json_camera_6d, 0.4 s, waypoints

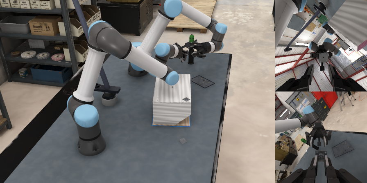R 286 -236 2004, 55 -2 83, 39 89 -23, 16. L 350 -263 2055, -73 19 -66, 44 87 -23, 38. Camera 1143, -6 -85 -53
{"right": {"position": [0.286, -0.236, 2.004], "rotation": [0.737, -0.456, -0.499, 0.393, 0.890, -0.233], "gripper": 0.016}, "left": {"position": [0.350, -0.263, 2.055], "rotation": [-0.526, 0.455, 0.719, 0.437, 0.869, -0.230], "gripper": 0.038}}

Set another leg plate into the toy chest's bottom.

{"right": {"position": [0.242, -0.199, 1.936], "rotation": [0.785, -0.540, -0.303, 0.397, 0.815, -0.423], "gripper": 0.009}, "left": {"position": [0.351, -0.288, 2.079], "rotation": [-0.074, 0.465, 0.882, 0.711, 0.644, -0.280], "gripper": 0.043}}
